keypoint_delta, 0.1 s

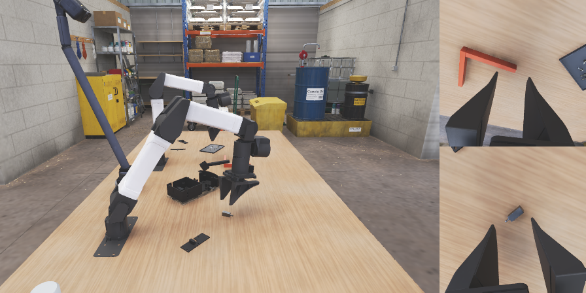R 20 435 815, -9 99 -14, -55 7 83, 50. L -45 374 1358, 21 98 2, -16 1 99, 40. Camera 498, 0 30 96, 100 1 0

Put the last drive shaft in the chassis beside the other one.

R506505506506500505491497481 L500500500500500500500500500
